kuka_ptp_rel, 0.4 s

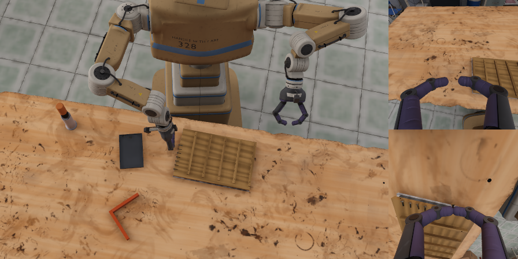R joints 102 24 -103 97 -68 6 -13, 429 -133 39, 7 20 -98, -100 5 -6, 0, tips 0 -7 130, 0 6 130. L joints 141 56 -114 138 -69 -18 -105, 458 298 232, 74 -6 -67, -9 -100 0, 17, tips 0 17 130, 0 -16 130. Torso joints 381. Base. Camera 1052 -116 1742, -37 4 -93, 5 100 2

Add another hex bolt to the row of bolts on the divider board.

R: PTP_REL {A1 -2.70, A2 -3.14, A3 1.70, A4 -0.34, A5 0.73, A6 -4.03, A7 11.29}
